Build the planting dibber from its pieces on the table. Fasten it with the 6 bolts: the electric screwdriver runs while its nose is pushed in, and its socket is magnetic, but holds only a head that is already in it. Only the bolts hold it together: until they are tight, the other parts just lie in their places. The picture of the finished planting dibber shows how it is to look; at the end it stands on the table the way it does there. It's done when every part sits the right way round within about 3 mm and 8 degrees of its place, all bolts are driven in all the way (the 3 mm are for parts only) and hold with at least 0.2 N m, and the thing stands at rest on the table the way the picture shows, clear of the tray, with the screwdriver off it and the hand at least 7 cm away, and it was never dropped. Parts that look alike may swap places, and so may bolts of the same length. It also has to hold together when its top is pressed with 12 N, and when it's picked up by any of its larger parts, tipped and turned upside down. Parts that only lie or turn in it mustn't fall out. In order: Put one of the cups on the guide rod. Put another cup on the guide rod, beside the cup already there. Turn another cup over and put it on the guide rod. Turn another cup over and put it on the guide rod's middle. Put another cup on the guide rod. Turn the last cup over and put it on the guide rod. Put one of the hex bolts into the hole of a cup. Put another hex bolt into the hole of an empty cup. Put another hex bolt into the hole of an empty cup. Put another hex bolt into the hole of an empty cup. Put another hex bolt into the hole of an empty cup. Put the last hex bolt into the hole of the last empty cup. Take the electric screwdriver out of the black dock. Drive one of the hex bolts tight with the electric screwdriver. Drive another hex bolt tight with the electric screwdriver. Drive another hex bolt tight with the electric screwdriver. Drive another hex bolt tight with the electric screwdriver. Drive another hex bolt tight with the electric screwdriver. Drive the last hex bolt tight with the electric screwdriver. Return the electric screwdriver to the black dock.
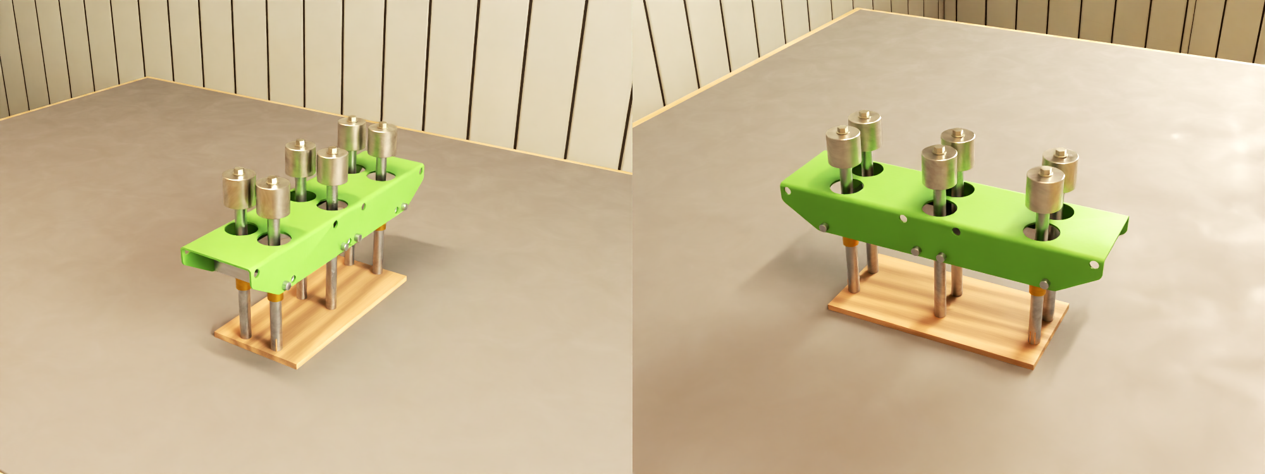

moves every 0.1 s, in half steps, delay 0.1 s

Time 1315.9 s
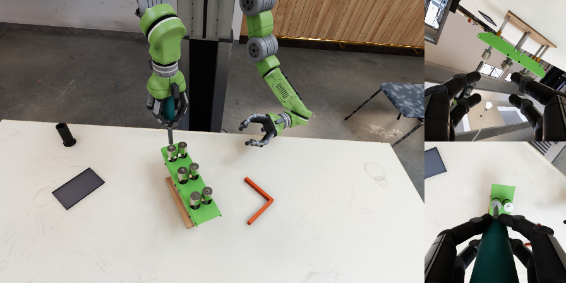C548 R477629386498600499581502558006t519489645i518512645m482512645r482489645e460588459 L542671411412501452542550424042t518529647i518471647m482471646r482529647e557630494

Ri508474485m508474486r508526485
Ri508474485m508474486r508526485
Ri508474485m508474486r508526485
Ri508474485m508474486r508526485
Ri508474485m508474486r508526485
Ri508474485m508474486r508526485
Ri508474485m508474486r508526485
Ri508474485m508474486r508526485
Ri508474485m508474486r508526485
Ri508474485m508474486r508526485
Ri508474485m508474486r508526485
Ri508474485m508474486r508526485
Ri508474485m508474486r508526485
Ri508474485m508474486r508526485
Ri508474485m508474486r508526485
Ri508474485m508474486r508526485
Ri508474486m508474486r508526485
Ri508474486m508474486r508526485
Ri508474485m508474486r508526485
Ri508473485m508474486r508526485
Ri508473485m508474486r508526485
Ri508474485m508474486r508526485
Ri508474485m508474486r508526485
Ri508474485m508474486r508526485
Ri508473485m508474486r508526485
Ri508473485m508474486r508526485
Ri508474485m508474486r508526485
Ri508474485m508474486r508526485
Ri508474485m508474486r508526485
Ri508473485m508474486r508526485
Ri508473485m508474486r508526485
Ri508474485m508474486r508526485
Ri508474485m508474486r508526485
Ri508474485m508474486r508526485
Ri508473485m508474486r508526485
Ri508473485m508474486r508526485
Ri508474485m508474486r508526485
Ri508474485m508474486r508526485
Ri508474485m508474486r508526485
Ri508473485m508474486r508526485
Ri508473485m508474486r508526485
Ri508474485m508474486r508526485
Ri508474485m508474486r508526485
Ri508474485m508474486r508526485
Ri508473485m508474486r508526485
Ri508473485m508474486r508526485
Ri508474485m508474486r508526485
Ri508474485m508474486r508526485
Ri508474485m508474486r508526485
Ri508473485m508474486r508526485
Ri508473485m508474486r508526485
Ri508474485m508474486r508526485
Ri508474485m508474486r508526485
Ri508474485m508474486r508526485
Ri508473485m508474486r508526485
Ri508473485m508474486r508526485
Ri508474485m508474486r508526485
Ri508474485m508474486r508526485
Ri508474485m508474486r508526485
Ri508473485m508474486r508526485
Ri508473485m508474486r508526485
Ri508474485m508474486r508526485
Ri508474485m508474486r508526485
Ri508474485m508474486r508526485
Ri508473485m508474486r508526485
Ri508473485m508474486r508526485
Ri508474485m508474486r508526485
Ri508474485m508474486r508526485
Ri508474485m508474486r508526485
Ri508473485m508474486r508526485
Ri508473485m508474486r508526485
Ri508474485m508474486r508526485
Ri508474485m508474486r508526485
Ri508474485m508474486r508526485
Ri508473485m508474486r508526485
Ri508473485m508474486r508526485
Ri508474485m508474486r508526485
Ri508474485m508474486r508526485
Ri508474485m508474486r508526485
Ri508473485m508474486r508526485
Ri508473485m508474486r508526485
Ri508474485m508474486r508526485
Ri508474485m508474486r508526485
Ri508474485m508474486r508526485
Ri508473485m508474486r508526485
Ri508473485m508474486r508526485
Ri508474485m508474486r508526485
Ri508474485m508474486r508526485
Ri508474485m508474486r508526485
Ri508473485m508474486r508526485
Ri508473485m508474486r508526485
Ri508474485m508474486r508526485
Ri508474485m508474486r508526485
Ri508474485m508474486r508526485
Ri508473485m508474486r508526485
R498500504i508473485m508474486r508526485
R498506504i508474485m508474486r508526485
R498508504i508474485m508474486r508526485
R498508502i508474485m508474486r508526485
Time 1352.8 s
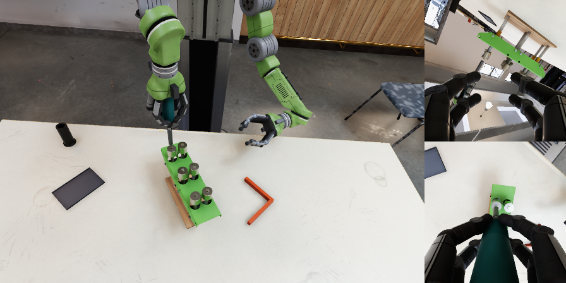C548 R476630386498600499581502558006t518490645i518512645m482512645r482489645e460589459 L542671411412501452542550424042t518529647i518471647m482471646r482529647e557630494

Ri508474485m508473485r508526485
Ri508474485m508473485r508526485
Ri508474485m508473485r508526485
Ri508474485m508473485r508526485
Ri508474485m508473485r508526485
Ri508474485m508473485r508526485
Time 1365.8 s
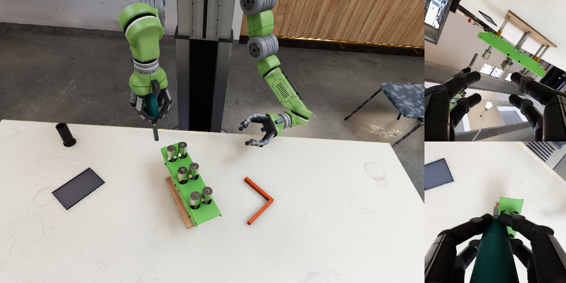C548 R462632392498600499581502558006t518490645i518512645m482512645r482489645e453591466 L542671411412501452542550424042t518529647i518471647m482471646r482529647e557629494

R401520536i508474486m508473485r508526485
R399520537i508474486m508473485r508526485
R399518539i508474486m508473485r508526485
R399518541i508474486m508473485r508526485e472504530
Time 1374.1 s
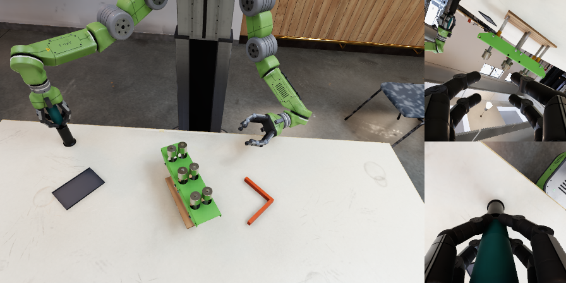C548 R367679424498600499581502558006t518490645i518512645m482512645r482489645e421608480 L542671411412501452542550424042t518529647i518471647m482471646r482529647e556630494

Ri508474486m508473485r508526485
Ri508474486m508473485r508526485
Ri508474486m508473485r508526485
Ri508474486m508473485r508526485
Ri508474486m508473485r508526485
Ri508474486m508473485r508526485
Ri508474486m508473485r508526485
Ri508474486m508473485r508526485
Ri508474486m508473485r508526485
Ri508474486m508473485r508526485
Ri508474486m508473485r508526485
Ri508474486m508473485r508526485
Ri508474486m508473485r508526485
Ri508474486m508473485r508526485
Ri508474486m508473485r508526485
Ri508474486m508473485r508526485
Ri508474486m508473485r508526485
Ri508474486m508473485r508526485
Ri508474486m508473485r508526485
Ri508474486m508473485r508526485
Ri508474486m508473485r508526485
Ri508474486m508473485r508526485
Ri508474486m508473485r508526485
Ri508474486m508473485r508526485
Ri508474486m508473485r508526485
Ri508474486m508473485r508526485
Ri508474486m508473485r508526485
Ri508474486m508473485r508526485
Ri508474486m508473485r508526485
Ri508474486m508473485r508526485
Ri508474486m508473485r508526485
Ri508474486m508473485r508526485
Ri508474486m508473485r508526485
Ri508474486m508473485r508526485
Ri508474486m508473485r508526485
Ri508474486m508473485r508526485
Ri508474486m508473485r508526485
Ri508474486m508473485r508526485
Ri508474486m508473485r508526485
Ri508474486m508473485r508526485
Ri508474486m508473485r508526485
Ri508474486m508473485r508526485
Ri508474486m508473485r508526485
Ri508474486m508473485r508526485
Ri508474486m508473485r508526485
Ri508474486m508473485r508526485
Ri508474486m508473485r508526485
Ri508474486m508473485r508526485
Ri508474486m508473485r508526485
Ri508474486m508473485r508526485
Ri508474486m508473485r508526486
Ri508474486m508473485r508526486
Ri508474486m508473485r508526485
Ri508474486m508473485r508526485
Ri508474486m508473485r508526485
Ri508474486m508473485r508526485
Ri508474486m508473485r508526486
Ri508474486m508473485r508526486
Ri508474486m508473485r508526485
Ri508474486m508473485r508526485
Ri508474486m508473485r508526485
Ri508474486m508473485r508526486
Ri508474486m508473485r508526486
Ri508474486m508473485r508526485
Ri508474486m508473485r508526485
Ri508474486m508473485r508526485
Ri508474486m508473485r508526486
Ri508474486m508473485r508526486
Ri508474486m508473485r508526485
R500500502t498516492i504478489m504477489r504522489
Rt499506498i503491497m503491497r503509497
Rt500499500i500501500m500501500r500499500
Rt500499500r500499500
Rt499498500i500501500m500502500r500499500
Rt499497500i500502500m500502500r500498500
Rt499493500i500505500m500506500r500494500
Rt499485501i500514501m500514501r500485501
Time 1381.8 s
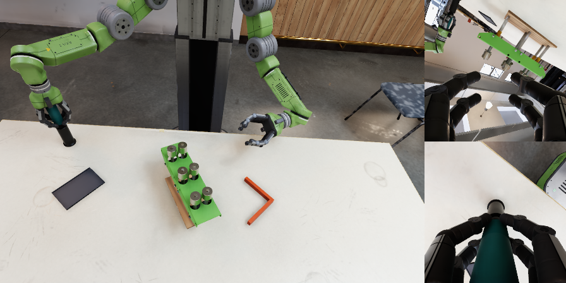C548 R367679424498600499581502558011t519487646i518514645m482514645r482487645e421608480 L542671411412501452542550424042t518529647i518471647m482471646r482529647e556630494

Rt499478500i500523501m500523501r500477501
Rt500484500i500521500m500522500r500480500
Rt500492500i500510500m500510500r500490500
Rt500499500i500501500m500501500r500498500
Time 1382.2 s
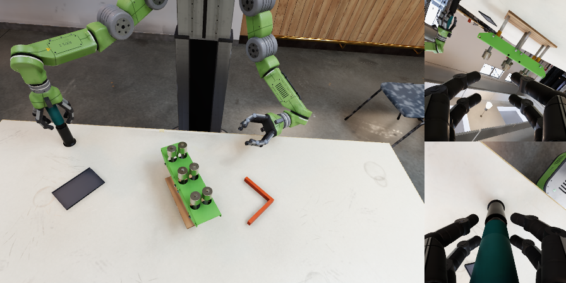C548 R367679424498600499581502558050t518467646i518533646m482534646r482467646e421608480 L542671411412501452542550424042t518529647i518471647m482471646r482529647e556630494

hold
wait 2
R502494502
R502484502
R502470500e500484500
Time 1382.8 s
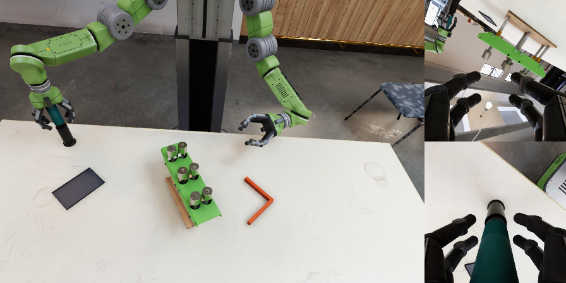C548 R367678424498600499581502558053t518465646i518534646m482535646r482465646e421608480 L542671411412501452542550424042t518529647i518471647m482471646r482529647e556630494

R502458502 Le500500500
R500442502
R500432504
R500424500
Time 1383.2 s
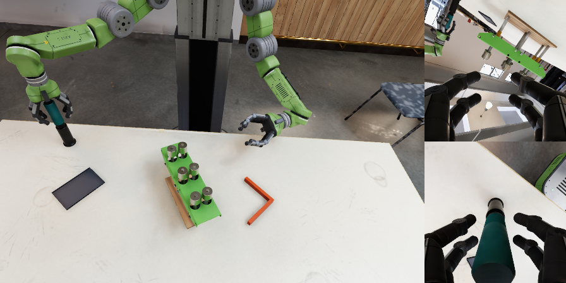C548 R367670424498600499581502558053t518466646i518534646m482535646r482465646e421605480 L542671411412501452542550424042t518529647i518471647m482471646r482529647e556630494

R504428500e498464494
R502438498 Le500500498
R500454500
R498474502
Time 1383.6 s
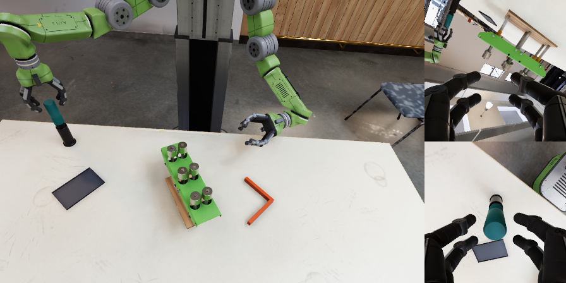C548 R367655424498600499581503558053t518466646i518534646m482535646r482465646e421599480 L542671411412501452542550424042t518529647i518471647m482471646r482529647e557629493

R498484500
R500490502
R502484502
R502486502
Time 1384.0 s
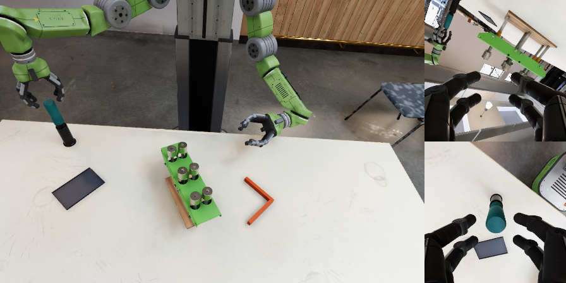C548 R367651424498600499581502558053t518466646i518534646m482535646r482465646e421597480 L542671411412501452542550424042t518529647i518471647m482471646r482529647e556630494

hold
hold
hold
hold
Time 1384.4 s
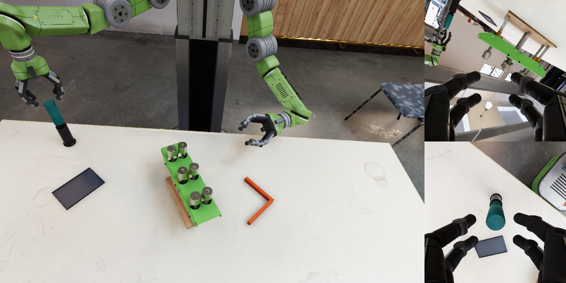C548 R367650424498600499581502558053t518466646i518534646m482535646r482465646e421597479 L542671411412501452542550424042t518529647i518471647m482471646r482529647e556630494

hold
hold
hold
hold
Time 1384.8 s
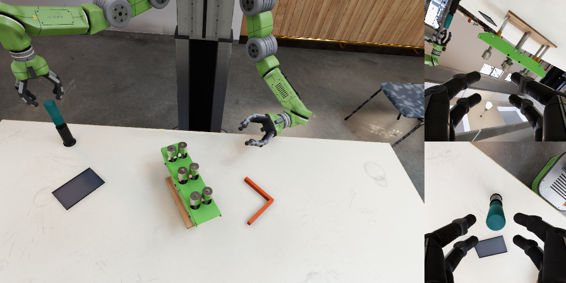C548 R367650424498600499581502558053t518466646i518534646m482535646r482465646e421597479 L542671411412501452542550424042t518529647i518471647m482471646r482529647e556630494

hold
hold
hold
hold
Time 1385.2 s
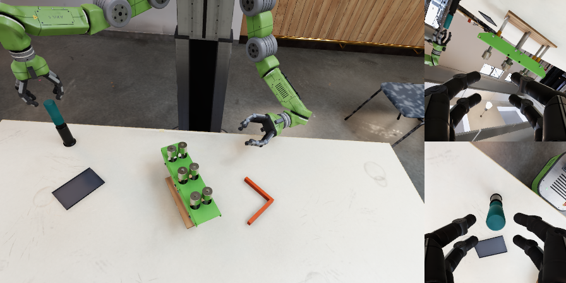C548 R367650424498600499581502558053t518466646i518534646m482535646r482465646e421597479 L542671411412501452542550424042t518529647i518471647m482471646r482529647e556630494

done
